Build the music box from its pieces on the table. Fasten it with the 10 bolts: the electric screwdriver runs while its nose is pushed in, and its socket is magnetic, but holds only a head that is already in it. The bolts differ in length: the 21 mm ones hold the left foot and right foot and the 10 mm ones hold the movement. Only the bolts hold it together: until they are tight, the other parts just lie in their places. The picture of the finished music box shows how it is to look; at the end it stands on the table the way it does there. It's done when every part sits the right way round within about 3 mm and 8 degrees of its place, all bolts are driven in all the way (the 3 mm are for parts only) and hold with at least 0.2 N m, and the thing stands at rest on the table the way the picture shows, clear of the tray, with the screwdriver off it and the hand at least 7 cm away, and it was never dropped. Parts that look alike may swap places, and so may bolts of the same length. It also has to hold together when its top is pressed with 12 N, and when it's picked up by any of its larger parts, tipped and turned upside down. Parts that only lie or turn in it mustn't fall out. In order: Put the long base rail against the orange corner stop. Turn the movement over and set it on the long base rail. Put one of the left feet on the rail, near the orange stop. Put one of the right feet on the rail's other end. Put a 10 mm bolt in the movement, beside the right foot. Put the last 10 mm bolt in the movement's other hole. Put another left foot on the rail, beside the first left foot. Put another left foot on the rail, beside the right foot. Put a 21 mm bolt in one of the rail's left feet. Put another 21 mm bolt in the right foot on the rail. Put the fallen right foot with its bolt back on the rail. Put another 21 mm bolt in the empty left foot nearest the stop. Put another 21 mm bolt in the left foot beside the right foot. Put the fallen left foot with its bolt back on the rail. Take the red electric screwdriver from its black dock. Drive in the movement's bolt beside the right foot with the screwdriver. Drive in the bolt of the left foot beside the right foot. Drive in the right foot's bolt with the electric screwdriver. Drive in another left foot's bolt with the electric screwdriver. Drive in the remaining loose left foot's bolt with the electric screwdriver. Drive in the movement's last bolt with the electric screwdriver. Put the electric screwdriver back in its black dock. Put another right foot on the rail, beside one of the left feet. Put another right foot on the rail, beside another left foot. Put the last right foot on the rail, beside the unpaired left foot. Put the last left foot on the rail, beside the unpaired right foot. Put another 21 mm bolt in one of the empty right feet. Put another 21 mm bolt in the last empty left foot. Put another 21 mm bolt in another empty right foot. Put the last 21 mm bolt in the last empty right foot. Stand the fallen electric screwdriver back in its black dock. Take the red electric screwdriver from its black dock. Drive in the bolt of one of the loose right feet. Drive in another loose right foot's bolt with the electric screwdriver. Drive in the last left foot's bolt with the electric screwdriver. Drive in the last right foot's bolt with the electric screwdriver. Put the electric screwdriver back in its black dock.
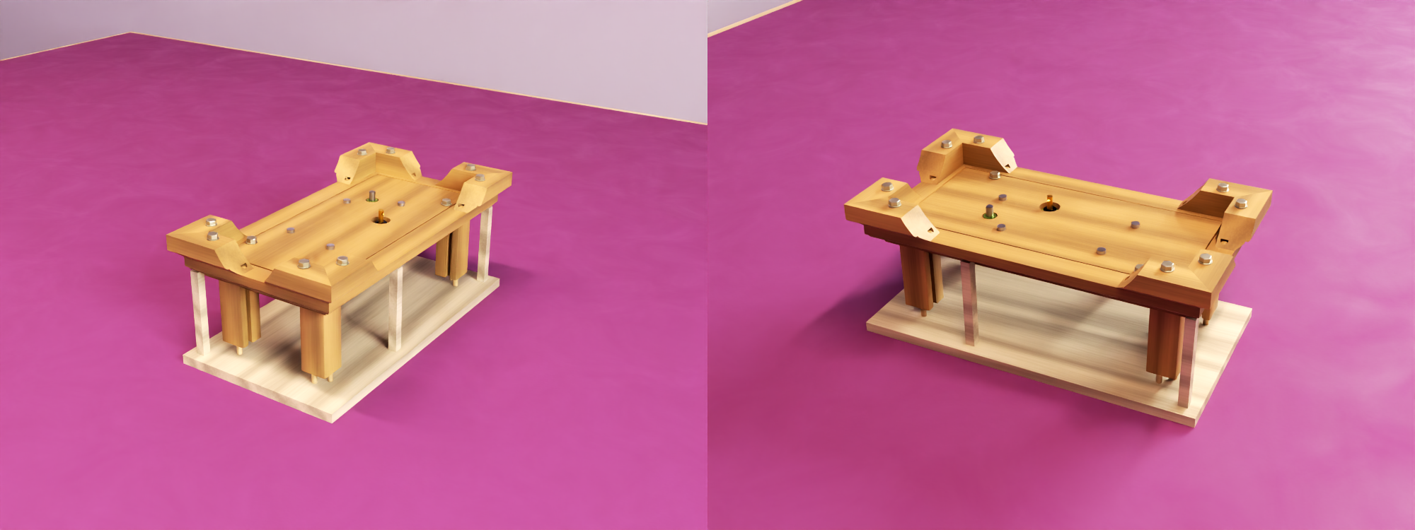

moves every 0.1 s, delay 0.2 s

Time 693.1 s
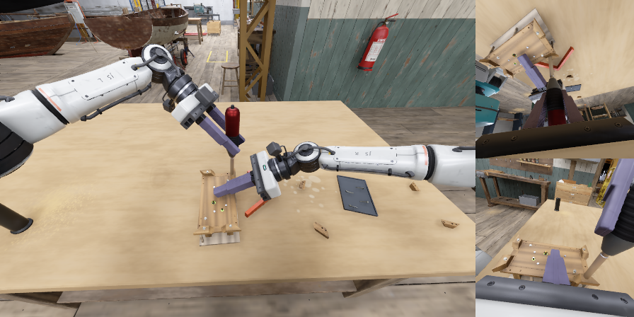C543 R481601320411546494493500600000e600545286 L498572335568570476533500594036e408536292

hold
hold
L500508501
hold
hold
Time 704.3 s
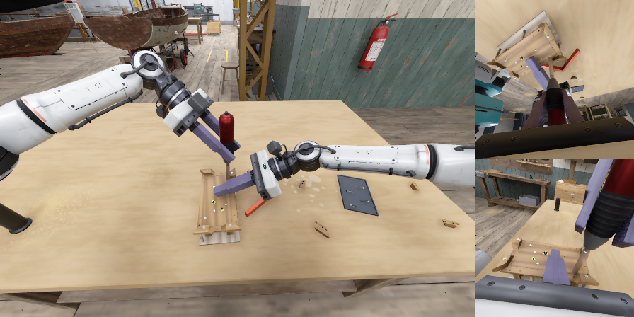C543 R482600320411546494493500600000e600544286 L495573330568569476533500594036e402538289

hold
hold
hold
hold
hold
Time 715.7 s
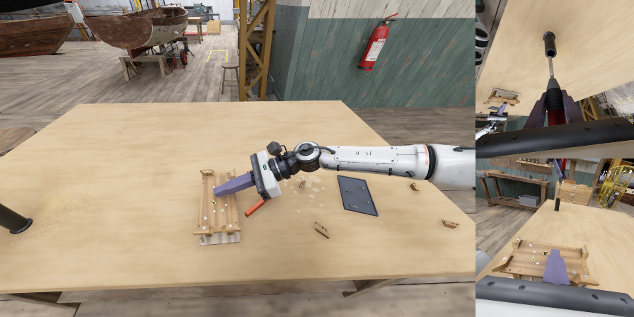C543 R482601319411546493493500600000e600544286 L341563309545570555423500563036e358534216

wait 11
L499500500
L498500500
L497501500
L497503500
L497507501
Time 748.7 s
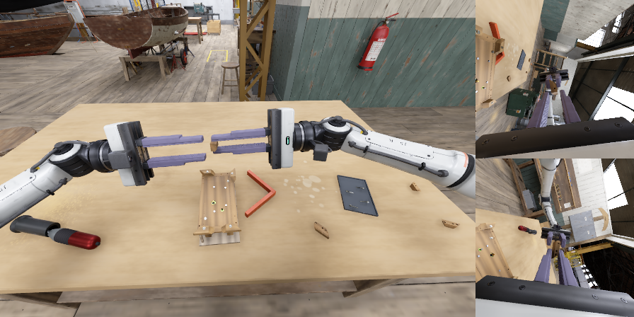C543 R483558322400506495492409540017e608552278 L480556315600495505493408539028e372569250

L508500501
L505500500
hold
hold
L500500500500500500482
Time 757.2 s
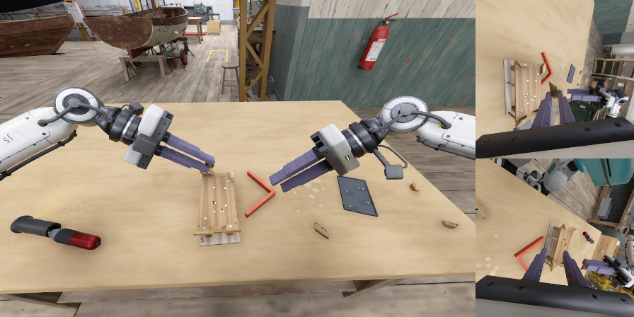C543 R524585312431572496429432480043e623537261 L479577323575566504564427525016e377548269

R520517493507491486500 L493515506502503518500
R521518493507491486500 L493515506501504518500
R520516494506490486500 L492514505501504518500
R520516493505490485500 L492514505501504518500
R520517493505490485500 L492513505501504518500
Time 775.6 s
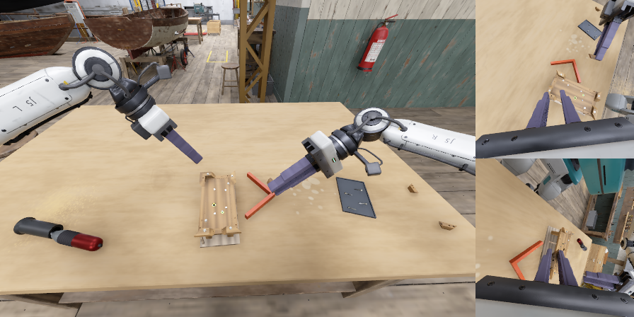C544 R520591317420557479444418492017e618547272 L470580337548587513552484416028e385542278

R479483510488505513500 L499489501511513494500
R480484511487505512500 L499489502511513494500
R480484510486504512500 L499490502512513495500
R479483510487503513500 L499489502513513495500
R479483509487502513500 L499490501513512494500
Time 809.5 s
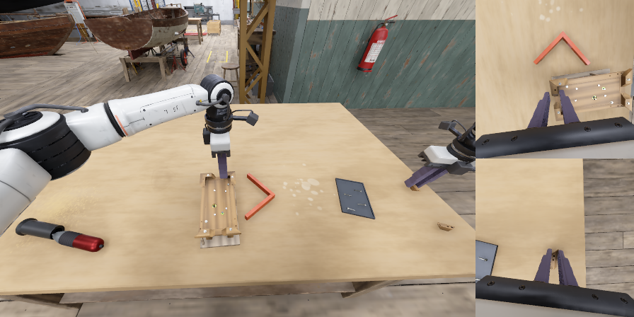C544 R651623344500599516599502485017e622541267 L484606343502600500507500400025e424543298

R461487496509493512500 L510487494494502487500
R457488495510492514500 L512492494493502485500
R455488495510492514500 L513493493492502484500
R455488495510492513500 L513493493492503484500
R455487494511492513500 L512493493493503484500
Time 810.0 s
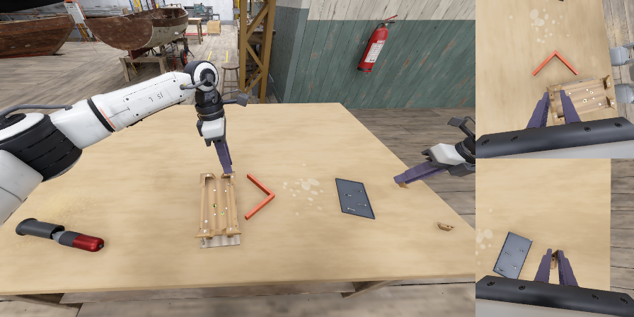C544 R630616342477593530597524500017e630541250 L490600340525596488502487401028e420545297

R455486494512492514500 L512492494493502484500
R456486495512492513500 L512492494493501484500
R457487495512493513500 L512492494493502484500
R457486494512493513500 L512491494493502484500
R458486494512493512500 L512491494494502484500
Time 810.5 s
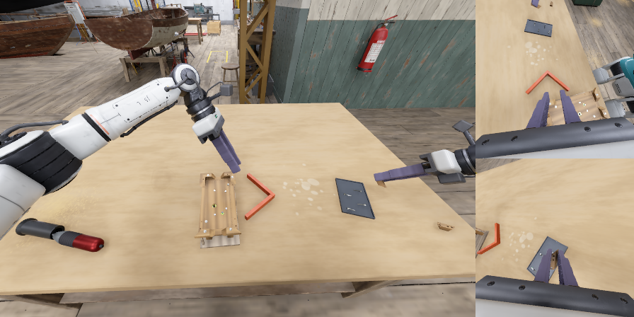C544 R606609339452576544588543521017e633543237 L496595337552582474491475404028e417552296

R458486494513494512500 L511491494494501484500
R457486493513494512500 L511491493493501484500
R457486493513494512500 L511490493493502483500
R457486494514494512500 L511490494494502483500
R458486494514495512500 L511491495494501484500
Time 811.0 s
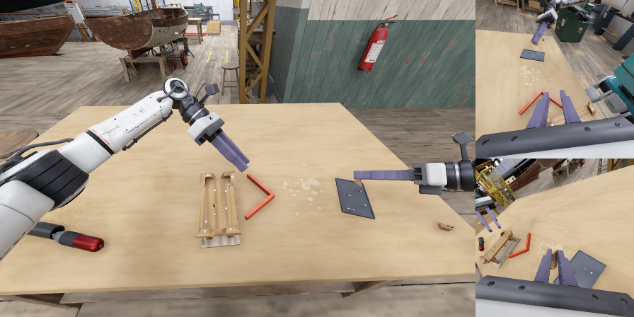C544 R583601335432551552573554543017e634543230 L503590333573558463479467408028e417561294

R459485493514495512500 L511490494494501484500
R459485493514495511500 L511490494494501484500
R460484493514496511500 L511491494494500485500
R460484493514497512500 L512493494495500487500
R460484493515497512500 L514496493497501491500
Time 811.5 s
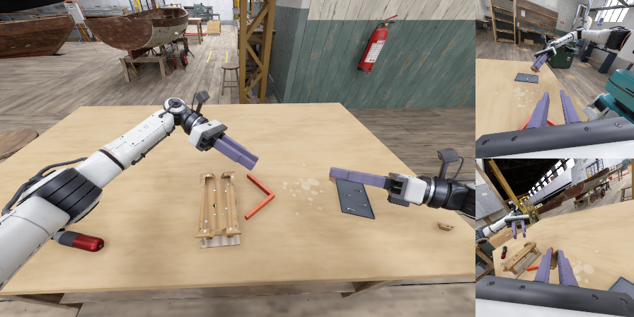C544 R560594331419521555556554563017e634544232 L509585330585530457468465412028e419570292

R460483493515497511500 L515500492498501495500
R460483493515498511500e495506528 L513502493
R460483493515499511500 L510502495
R463484493514499511500 L506501497
R466487492513499510500e488515531
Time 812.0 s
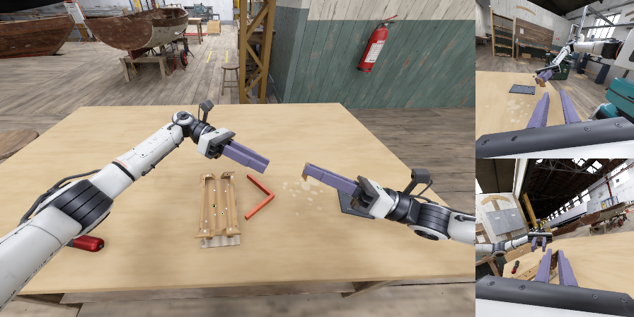C544 R538585327416488552542545579017e631548245 L516585327587520455464466413028e423574290

R472488493511500509500
R481492495508500506500
R489496498504500503500
hold
R499499499
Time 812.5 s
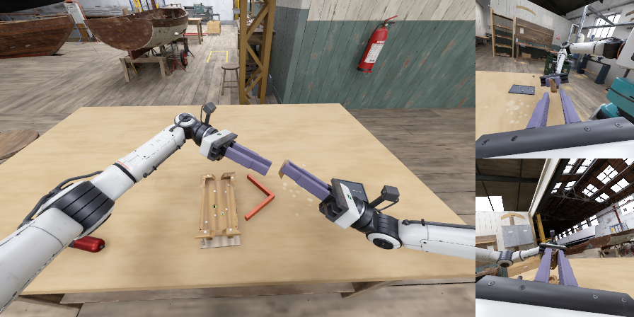C544 R525581324419467548536536586017e626556257 L516586326587520455464465413028e423575290

hold
hold
hold
R500500500501500500500
hold
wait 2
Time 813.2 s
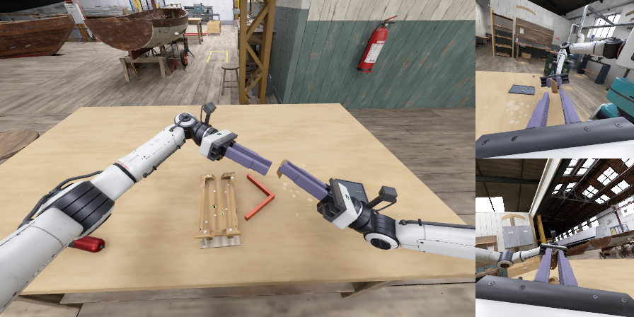C544 R525581324419467548536536586017e626556257 L516586326587520455464465413028e423575290

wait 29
L502501499500499499500
L504501498
L506501497500499499500
L508501496500500498500
L509502495
L510501495
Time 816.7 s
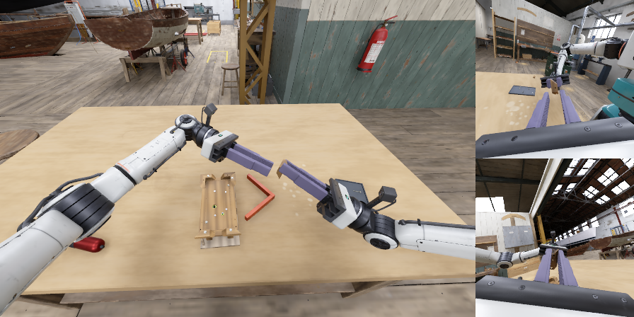C544 R525581324419467548536536586017e626556257 L518586325588519456464466413028e423577289

L509501495500499500500
L507502496
L504502499
L502501499
hold
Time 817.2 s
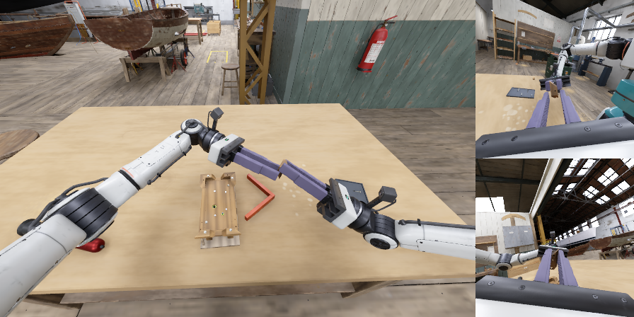C544 R525581324419467548536536586017e626556257 L523587323588518457464466413028e424578288

L500500500500500500482
hold
hold
hold
hold
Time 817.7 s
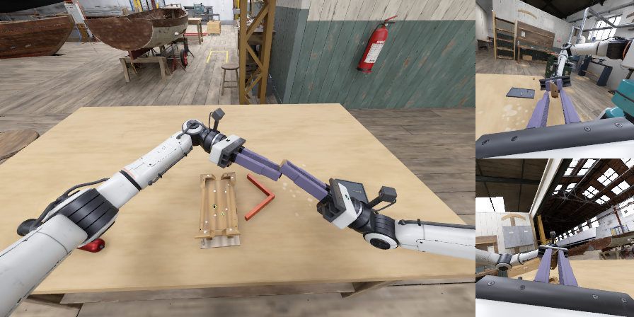C544 R525581324419467548536536586017e626556257 L523587323588518457464466413020e424578288

R500500500
hold
L500500500500500500494
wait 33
R500500500500500500515
R500500500500500500513
hold
hold
hold
hold
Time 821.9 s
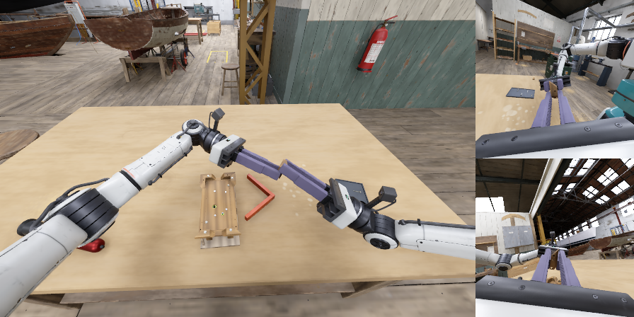C544 R525581324419467548536536586029e626556257 L523587323588518457464466413016e424578288

hold
R501501499
R504502497
R509504494
R515506492500499500513
R522509490500499498500
R528511488499500496500
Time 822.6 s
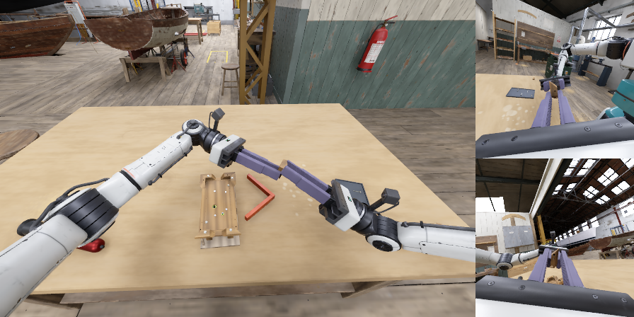C544 R528582322419467548536536586030e627555254 L523587323588518457464466413016e424578288

R532513489498501492500 L499501499502500501500
R534513492498501488500 L498502498504501501500
R535512496497501485500 L496503497508502503500
R536512498497501483500 L495505496512502504500
R536512499497500482500 L494507495515503505500
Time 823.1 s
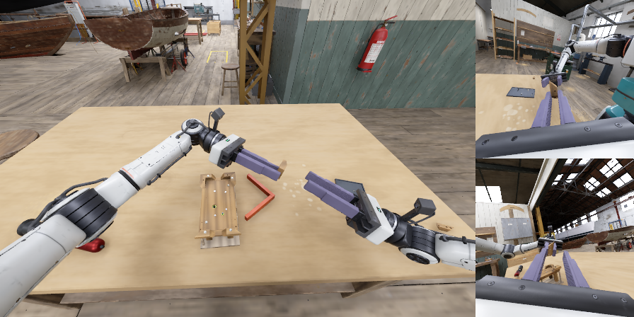C544 R544588317415481549542533585043e633548238 L522588322588521457464470412016e422578289

R536513499497500482500 L492508494516504506500
R536513498497500483500 L492508494516505507500
R537513497496499483500 L492508494516505506500
R537513498496499482500 L492507494516506506500
R536513498497498482500 L492507495515507507500
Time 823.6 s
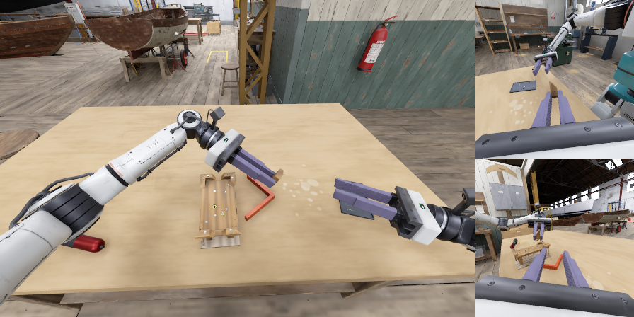C544 R564595316414512550551522583043e634542223 L519591319581542460460492409016e416574289

R537513497496498482500e499498489 L492508495515507507500
R538513497496498482500 L491508495515507507500
R538512497496498483500 L491507494514508507500
R538512496496497483500 L491506494514509507500
R539512497496496483500 L491507494514509508500
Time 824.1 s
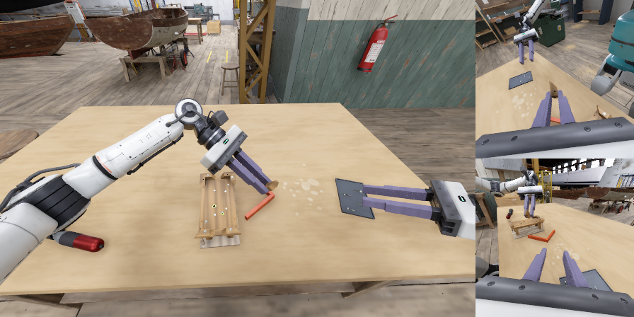C544 R585601315422544545554510584043e633539217 L514595316570563466448512415016e413568290

R538512497495496483500 L491506494514509508500
R538512496495496483500 L491507495513510508500
R538512496496496482500 L490507495512510508500
R538512496495496483500 L491506494512510508500
R538511496494495483500 L491506494512511508500
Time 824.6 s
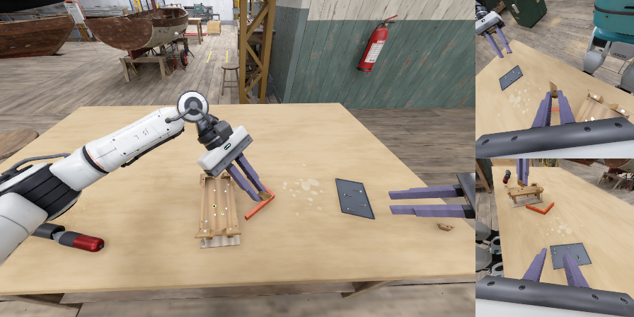C544 R606607313438570536550500587043e634538219 L509598313554580474431524431016e412563292

R539511496494495483500 L491506495511511509500
R540511496494495483500 L491505495510512509500
R540510496494495484500 L490505495510512510500
R540509496494494484500 L490506495510512510500
R540509496494494484500 L490506494509512510500
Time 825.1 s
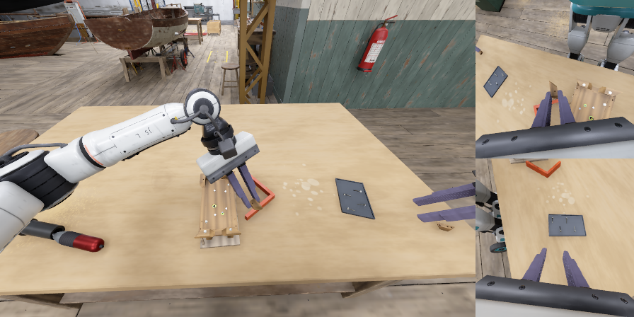C544 R628613311461589522540495591043e634539226 L504601310535592483415524453016e414557294

R539509496493494484500 L490505494508512510500
R539509496492494484500 L491504495508512510500
R539509495492495485500 L490505495508513511500
R533511496494495487500e498502514 L491505496507512510500
R525513497495496490500 L492507496505510509500
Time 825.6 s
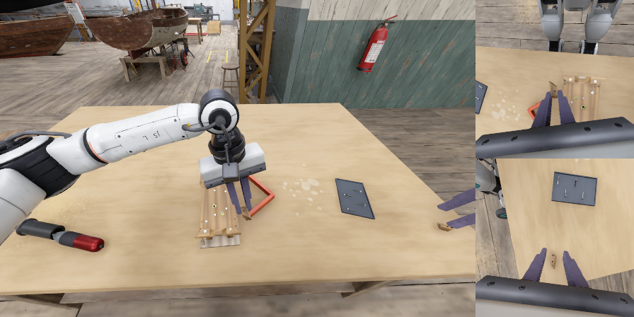C544 R649617309487599507528498596043e633543235 L499604307514599494403512477016e418551296

R516512498497498493500 L494509497503507507500
R507510500 L496511498502504504500
R502505500 L498509499501502502500
L499508499
hold
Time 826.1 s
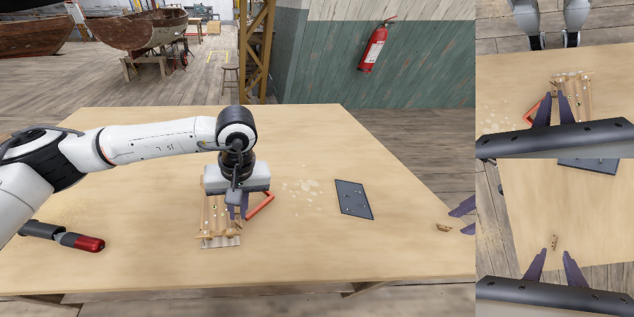C544 R659624307499600500524500597043e633545238 L496610305501600500400501492016e421551297

R500500500
L500500500
hold
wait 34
R499501500500501500490
R496502499500503500500 L500501499
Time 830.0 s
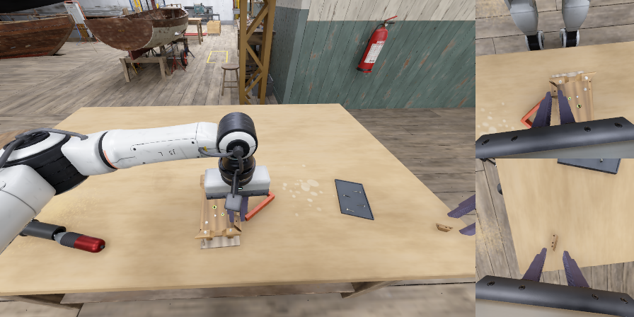C544 R659624307499600500524500597043e633545238 L495612305500600500400500492016e421552297

R493504498500506500500
R492508498500507500500 L500502498
R493511498500506500500 L500502497
R497512499 L499502497
R499510500
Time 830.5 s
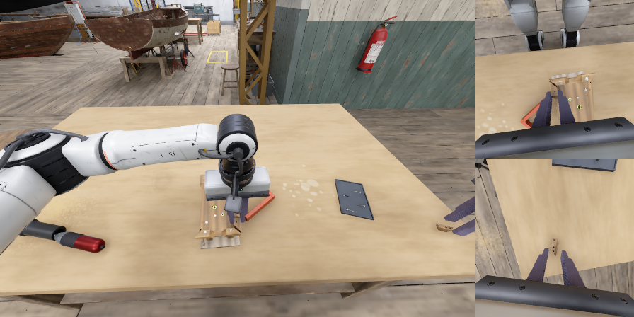C544 R656628307500600500533500594033e633545237 L496612305500600500400500492016e421552297

R500507501500500500500 L500502500
R500504500 L500502500
hold
L500502499
hold
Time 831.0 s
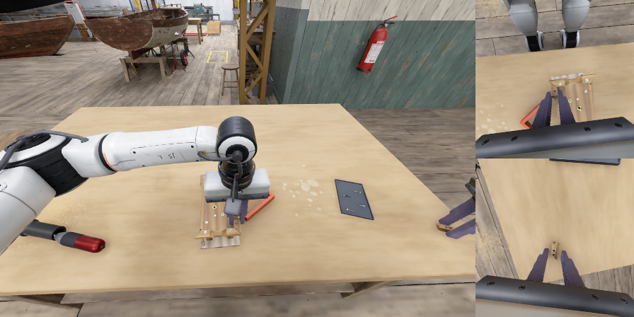C544 R656631307500600500534500594033e633546237 L495613304500600500400500492016e421552296

L501501500
L500501501
hold
hold
L500502500
hold
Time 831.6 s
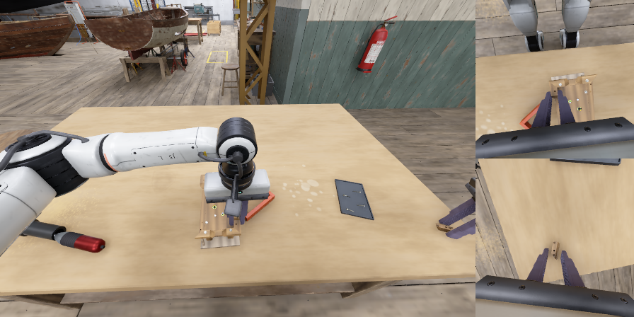C544 R656631307500600500534500594033e633546237 L495613304500600500400500492016e421553297

L500503500
hold
R500500500500500500478
hold
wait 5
R500500501500500500494
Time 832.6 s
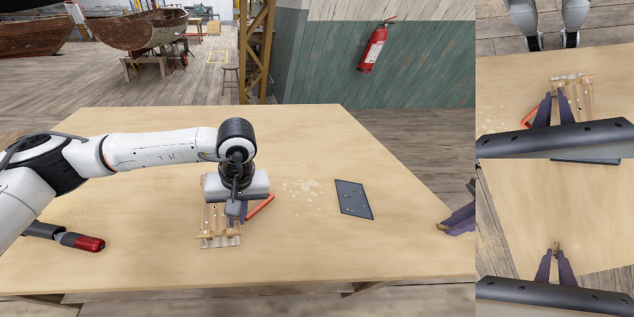C544 R656631307500600500534500594016e633546238 L495613304500600500400500492016e421553297

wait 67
L500502500
L500501500
L500500500
hold
L500499500
hold
hold
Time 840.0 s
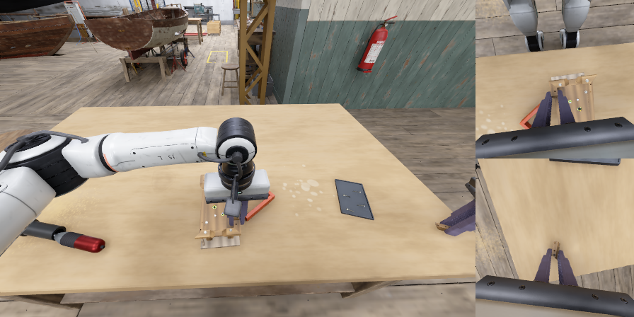C544 R656631307500600500534500594016e633546238 L495613304500600500400500492016e421553296

L500501499
L501501500
L501501501
L500501501
L499501501
R500501500 L499501500
